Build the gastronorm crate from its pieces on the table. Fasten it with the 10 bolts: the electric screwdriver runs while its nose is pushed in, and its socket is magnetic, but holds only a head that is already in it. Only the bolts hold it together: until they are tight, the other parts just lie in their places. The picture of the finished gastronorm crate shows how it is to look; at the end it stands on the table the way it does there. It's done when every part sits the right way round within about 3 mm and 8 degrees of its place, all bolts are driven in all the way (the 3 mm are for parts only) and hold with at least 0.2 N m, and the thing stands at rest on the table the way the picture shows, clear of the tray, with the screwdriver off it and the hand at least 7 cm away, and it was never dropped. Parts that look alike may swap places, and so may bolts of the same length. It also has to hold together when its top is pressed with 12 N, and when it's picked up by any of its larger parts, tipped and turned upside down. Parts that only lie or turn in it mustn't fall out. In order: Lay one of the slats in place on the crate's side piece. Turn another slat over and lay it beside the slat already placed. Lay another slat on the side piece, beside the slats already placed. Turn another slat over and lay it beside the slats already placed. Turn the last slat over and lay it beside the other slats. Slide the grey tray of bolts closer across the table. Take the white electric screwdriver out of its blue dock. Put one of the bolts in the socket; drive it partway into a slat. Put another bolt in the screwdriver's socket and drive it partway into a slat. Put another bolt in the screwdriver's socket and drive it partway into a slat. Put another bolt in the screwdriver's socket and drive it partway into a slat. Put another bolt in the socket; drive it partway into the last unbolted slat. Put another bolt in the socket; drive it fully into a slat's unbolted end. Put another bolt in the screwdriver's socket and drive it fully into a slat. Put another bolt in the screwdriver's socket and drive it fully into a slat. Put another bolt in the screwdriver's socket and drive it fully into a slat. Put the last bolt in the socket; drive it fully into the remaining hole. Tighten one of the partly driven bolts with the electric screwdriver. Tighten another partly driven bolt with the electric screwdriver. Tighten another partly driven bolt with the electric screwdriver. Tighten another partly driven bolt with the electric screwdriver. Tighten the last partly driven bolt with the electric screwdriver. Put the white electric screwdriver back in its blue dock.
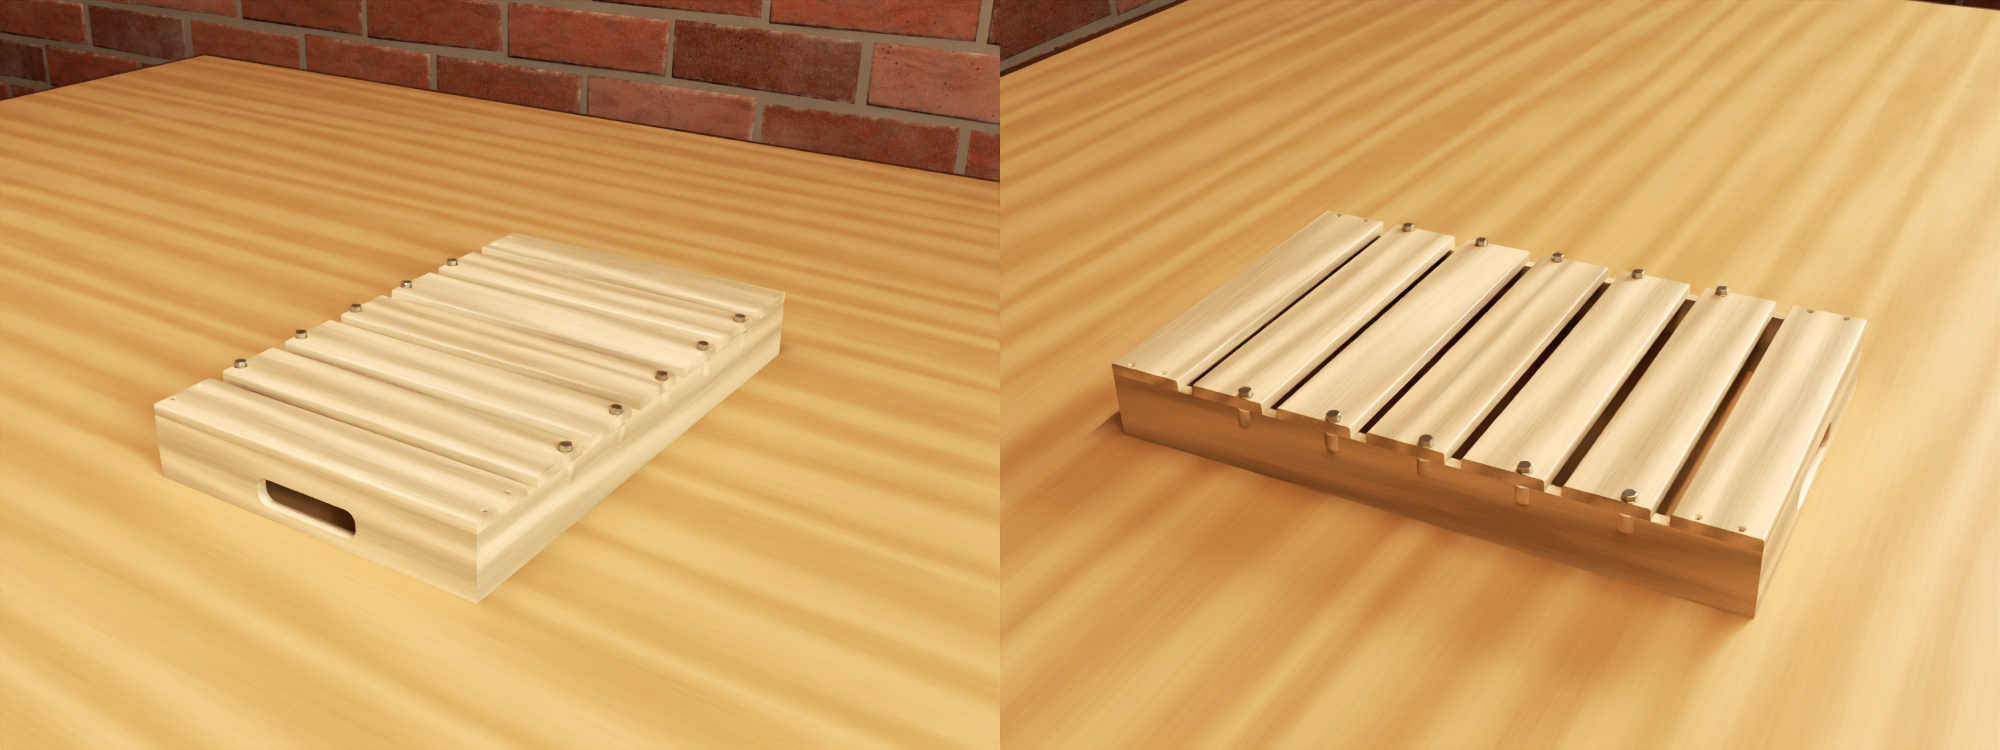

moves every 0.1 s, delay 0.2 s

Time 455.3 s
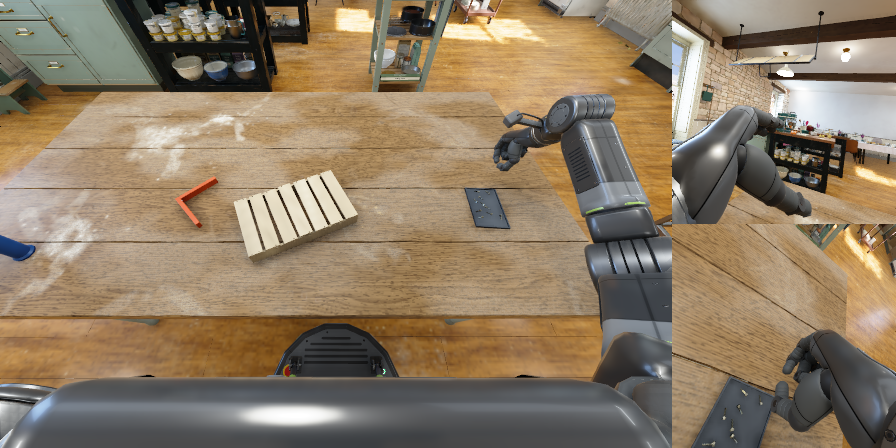C558 R615616371498599485516515598003t518534607i518560608m506543574r490540566l479539559e611582278 L315548327528530591564565459096t515512623i521396625m504394625r488393622l472397603e366581222 E500553

L467526467502488486500
L469530468503489485500
L472534471504490485500
L474538472505490486500
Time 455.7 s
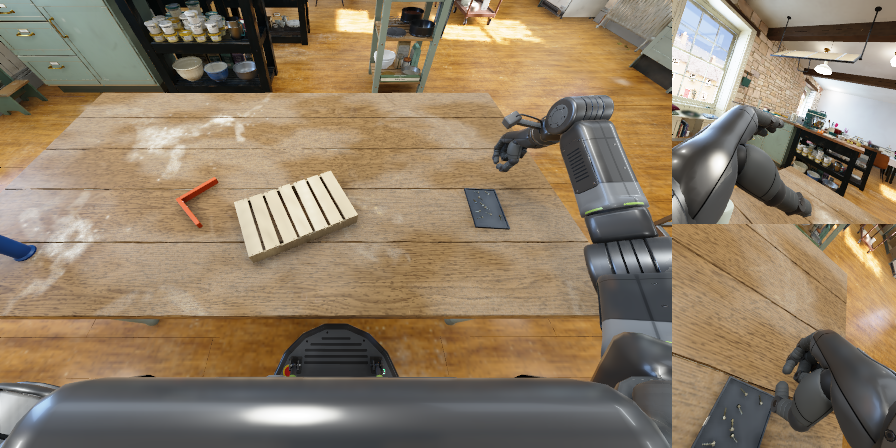C558 R615617371498599485516515598003t518534607i518560608m506543574r490540566l479539559e611582279 L300559314518522596582550473096t515512623i521396625m504394625r488393622l472397603e370586216 E500553

L477543476506490486500e512520497
L481545480507491485500
R501499500 L485545484508492485500
L488546488510494486500
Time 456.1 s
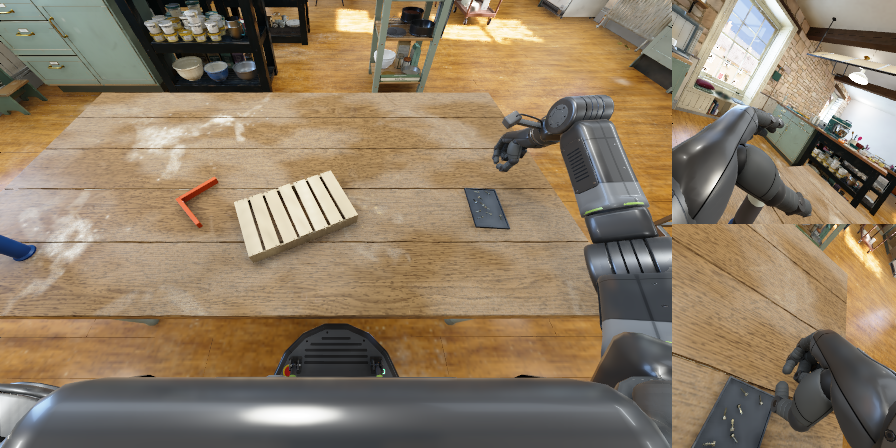C558 R615617371498599485516515598003t518534607i518560608m506543574r490540566l479539559e611582279 L290576303508512599594534489096t515512623i521396625m504394625r488393622l472397603e374594215 E500553

L492541499510495488500
L496534510509497491500
L500521522506498494500
L502511532503499497500
